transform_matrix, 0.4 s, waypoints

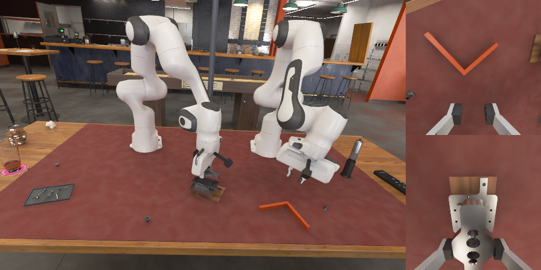R 432 -31 100, -1 0 -100, 90 -43 -1, 50. L 506 311 138, -1 -27 -96, -41 -88 25, 30. Camera 1167 -93 597, -91 5 -41, 3 100 6
right matrix: 0.427 0.904 -0.006 0.432 0.904 -0.427 0.001 -0.031 -0.001 -0.006 -1.000 0.100; gripper: 0.050
left matrix: 0.911 -0.412 -0.007 0.506 -0.398 -0.876 -0.273 0.311 0.106 0.252 -0.962 0.138; gripper: 0.030

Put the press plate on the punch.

right matrix: 0.426 0.905 -0.001 0.429 0.905 -0.426 -0.002 -0.032 -0.002 0.000 -1.000 0.086; gripper: 0.042
left matrix: 0.996 -0.087 -0.001 0.514 -0.087 -0.995 -0.057 0.402 0.004 0.056 -0.998 0.111
